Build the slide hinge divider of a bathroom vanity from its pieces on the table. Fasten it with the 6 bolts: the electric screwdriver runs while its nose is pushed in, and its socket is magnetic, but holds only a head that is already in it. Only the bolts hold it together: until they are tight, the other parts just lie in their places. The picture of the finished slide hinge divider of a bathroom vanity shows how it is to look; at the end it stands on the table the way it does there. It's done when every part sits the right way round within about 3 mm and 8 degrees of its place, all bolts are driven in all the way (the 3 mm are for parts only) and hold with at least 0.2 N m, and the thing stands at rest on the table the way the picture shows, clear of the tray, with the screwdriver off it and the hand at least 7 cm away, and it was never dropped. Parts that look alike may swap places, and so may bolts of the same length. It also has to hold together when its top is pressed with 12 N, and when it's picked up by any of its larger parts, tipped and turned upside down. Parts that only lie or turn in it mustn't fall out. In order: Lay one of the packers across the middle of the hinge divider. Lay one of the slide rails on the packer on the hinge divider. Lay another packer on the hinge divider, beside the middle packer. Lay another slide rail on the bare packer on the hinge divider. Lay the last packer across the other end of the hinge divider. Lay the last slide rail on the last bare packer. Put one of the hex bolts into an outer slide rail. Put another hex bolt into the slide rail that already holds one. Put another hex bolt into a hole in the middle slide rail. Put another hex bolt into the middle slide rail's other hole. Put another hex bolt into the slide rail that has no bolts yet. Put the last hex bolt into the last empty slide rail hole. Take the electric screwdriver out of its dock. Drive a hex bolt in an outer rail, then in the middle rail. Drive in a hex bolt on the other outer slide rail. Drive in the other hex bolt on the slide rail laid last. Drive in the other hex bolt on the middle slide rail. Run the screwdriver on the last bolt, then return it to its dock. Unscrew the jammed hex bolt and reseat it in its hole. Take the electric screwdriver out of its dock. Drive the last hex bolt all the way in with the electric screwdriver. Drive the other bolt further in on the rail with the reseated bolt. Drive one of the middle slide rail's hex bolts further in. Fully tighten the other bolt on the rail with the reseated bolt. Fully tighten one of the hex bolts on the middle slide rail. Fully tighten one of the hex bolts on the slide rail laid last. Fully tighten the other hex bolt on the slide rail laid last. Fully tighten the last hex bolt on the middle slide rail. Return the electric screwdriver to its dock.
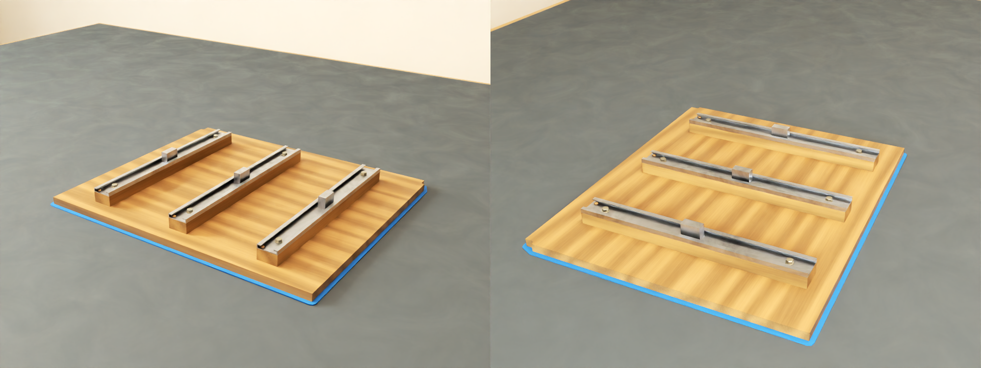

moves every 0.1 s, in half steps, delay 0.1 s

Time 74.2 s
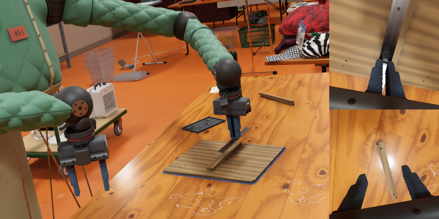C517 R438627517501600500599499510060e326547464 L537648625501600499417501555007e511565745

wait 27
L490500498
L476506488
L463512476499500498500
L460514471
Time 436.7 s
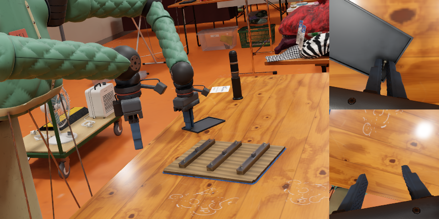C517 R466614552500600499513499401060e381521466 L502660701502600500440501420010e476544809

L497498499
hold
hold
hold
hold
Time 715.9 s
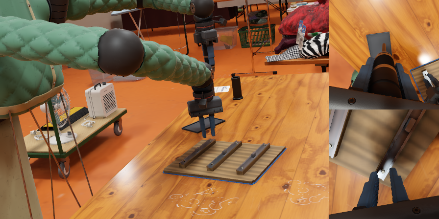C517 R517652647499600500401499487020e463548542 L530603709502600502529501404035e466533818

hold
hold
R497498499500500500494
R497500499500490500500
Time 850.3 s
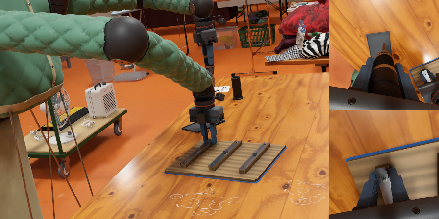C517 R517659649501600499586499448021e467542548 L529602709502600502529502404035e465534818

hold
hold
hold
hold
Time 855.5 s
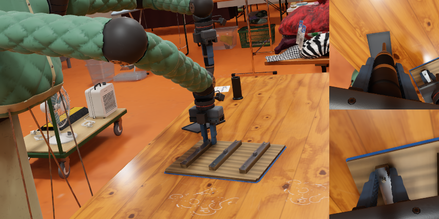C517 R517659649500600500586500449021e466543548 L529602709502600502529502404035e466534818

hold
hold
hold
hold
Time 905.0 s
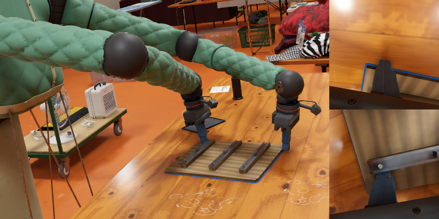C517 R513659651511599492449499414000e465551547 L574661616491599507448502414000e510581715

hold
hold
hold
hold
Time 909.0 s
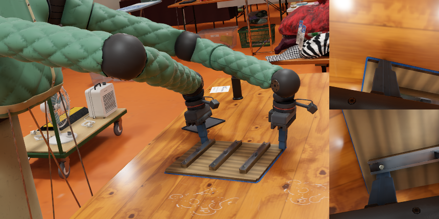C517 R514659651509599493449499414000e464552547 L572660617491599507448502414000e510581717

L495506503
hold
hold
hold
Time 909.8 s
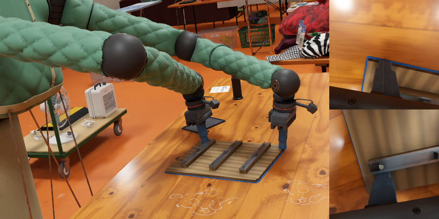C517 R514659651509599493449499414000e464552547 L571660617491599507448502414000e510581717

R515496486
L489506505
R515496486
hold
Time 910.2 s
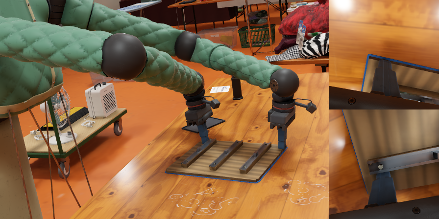C517 R514659650509599493449499414000e464552547 L571660617492599507448502414000e510581718

hold
hold
hold
hold
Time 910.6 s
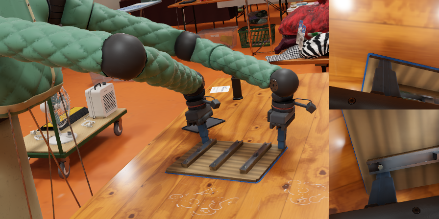C517 R514659650509599494449499414000e464552547 L571660617492599507448502414000e510581718

hold
hold
hold
hold
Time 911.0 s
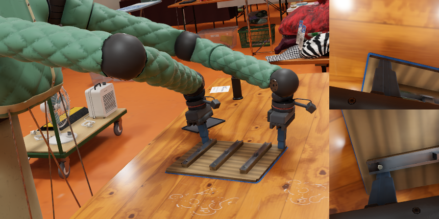C517 R515659650509599493449499414000e464552547 L571660617492599507448502415000e510581718

hold
R512496489 L493508504
hold
R514496488 L491508505
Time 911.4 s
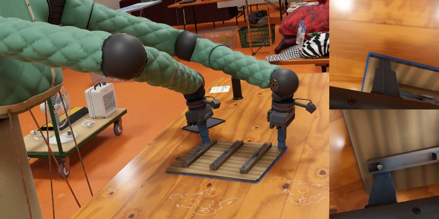C517 R515659650509599493449499414000e464552547 L571659617492599507448502415000e510581718

R516496487 L489508505
L489508505
R516496487 L489508505
hold
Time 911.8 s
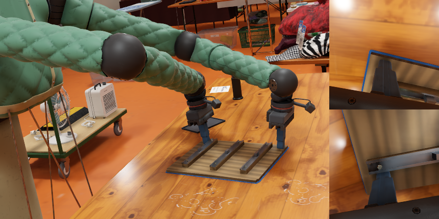C517 R515659650509599493449499414000e464552547 L570659618492599507448502414000e510581719

R514496488
hold
hold
hold
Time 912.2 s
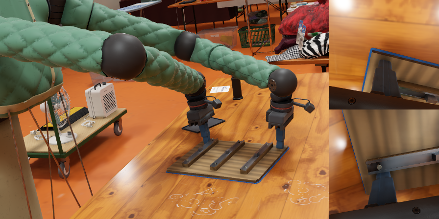C517 R516659650509599493449499414000e464552547 L570659618492599507448502414000e510581719

hold
hold
hold
hold
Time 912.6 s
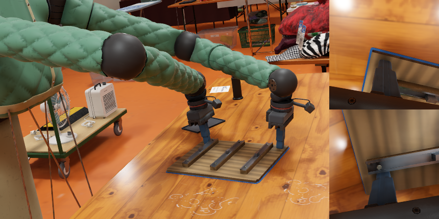C517 R516659650509599493449499414000e464552547 L570659618492599507448502414000e510581719

hold
hold
hold
R512496489 L493508504
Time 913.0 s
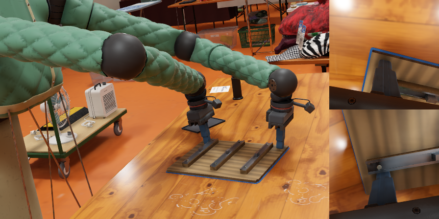C517 R516659650509599493449499414000e464552547 L570659618492599507448502414000e510581719

L491508505
R513498486
L490508503
R513498486 L490508503
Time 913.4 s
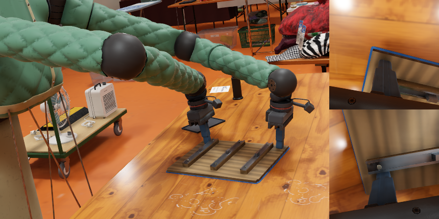C517 R516659650509599493449499414000e464552547 L570659618492599507448502414000e509581720

R515498486 L489508505
R512498485497502495500
hold
hold
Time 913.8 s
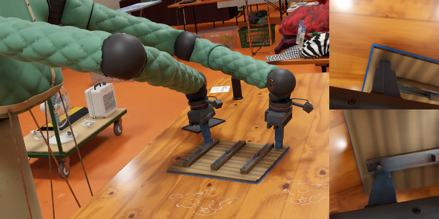C517 R517659650509599494449499414000e464552547 L569659619492599507448502414000e509581720

hold
hold
hold
hold
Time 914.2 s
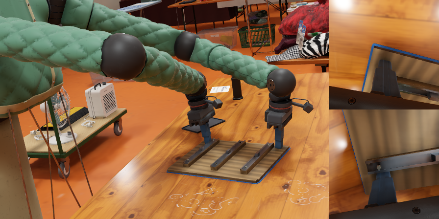C517 R517659650510599494449500414000e464552547 L569659619492599507448502414000e509581720

hold
hold
hold
hold
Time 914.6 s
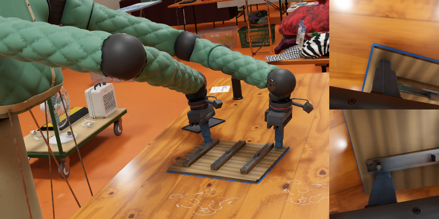C517 R517659650510599494449500414000e464552547 L569659619492599507448502414000e509581720

R513498486
L492508502
R514498484 L491508505
L491508505
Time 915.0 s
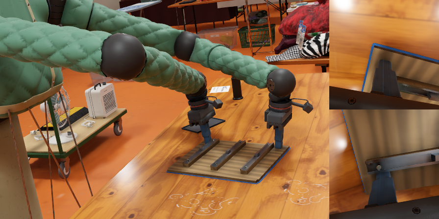C517 R517659650509599494449499414000e464552547 L569659619492599507448502414000e509582721

R514498484 L491506505
R516498483
hold
hold
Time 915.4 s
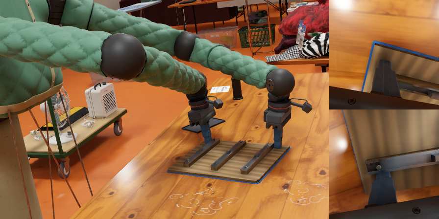C517 R517659649509599494449499414000e464552547 L568659619492599507448502414000e509582721

hold
hold
hold
hold
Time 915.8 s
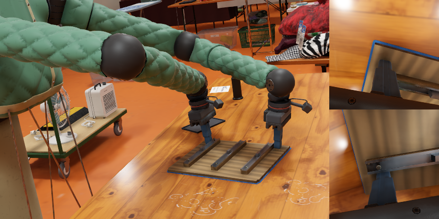C517 R517659649509599494449499414000e464552547 L568659619492599507448502414000e509582721

hold
hold
hold
hold
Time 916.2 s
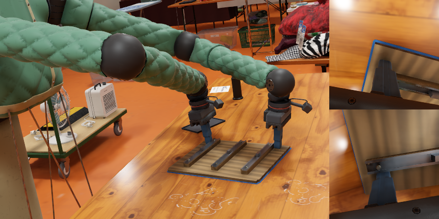C517 R517659649509599494449500414000e464552547 L568659619492599507448502414000e509582721

hold
hold
hold
hold
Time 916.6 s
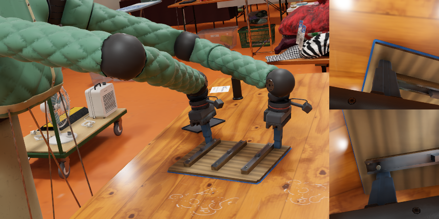C517 R517659649509599494449500414000e464552547 L568659619492599507448502414000e509582721

hold
hold
hold
hold
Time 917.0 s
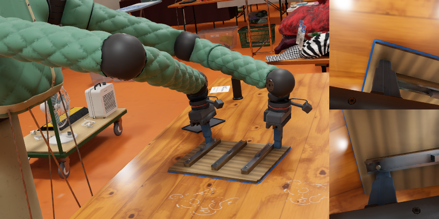C517 R517659649510599494449500414000e464552547 L568659619492599507448502414000e509582721

hold
R509498487
hold
hold
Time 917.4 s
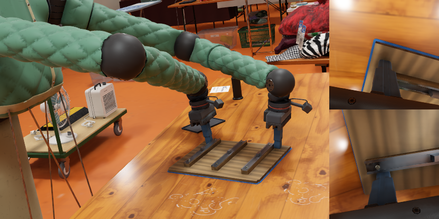C517 R518659649510599494449500414000e464552547 L568659619492599507448502414000e509582721

L496508502
R507498487
L497508499
R505498488
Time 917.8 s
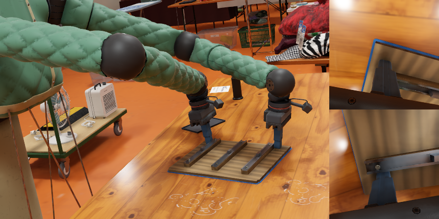C517 R517659649510599494449500414000e464552547 L568659619491599507448502415000e509582721

R504496491
L499508498
R504496494 L501508497
R502498495
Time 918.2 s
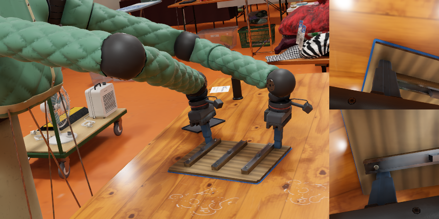C517 R517659649510599493448499414000e464552547 L568659619491599508448502415000e509582720

R501498497 L501508497
L503508496
R497496499
L503508496
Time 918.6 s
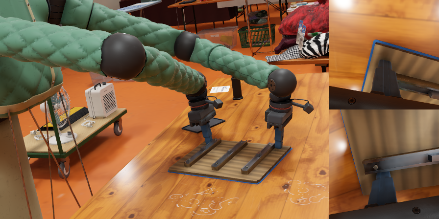C517 R517659648511599492448499414000e464552547 L569659618490599508448502415000e509581720

R497498499
R496498502 L503508496
hold
R496496502 L503508496
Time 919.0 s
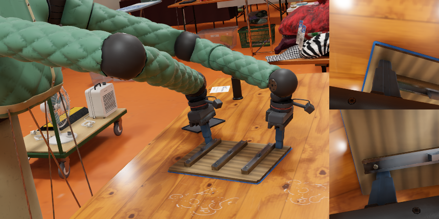C517 R517659649511599492448499414000e464552547 L569659618490599508448502415000e510581719

R496496500 L503508496
R494496501 L503508496
L503508496
R496498500 L503508496
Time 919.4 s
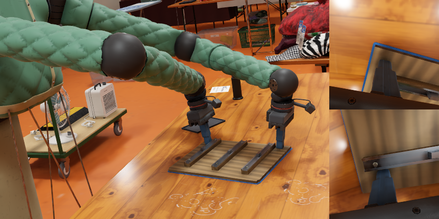C517 R516659649511599492448499414000e464551547 L570659618490599508448502415000e510581719

R496498500 L503508496
R496498500
R496498500 L503508496
R496498500
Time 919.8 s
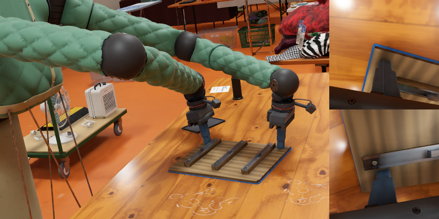C517 R516659649511599492448499414000e464552547 L570659618490599508448502415000e510581718

R496498500
R496496500 L503508496
R496496500
R496496500 L503508496
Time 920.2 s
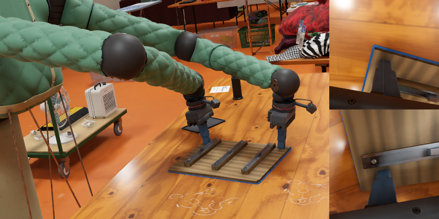C517 R515659649511599492448499414000e464552547 L571659617490599508448502415000e510581717

hold
R496498500 L503508496
L503508496
R496498500 L504508495
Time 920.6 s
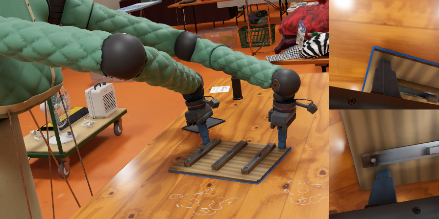C517 R515659650511599492448499414000e464552547 L571659617490599508448502415000e510581717

hold
R496498502 L503508496
R496498502
R495496503 L503508496
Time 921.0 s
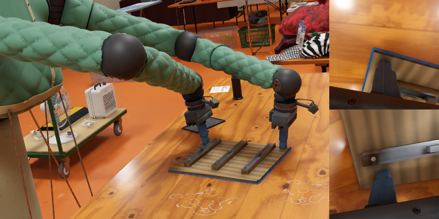C517 R515659650511599492448499414000e464552547 L572659617490599508448502415000e510581716

R494496501 L504508498
L504508498
R496498500 L504508498
hold
